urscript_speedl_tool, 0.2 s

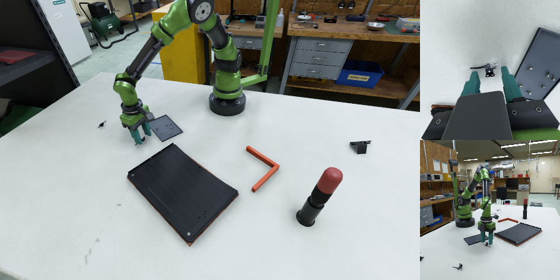R -271 519 573, 0 100 0, 47 0 88, 43. Camera 542, -2 69 73, 100 2 0

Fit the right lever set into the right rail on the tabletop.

speedl(in_tool([-0.001, 0.001, 0.008, 0.04, 0.02, 0.00]), a=5)
rq_move(144)
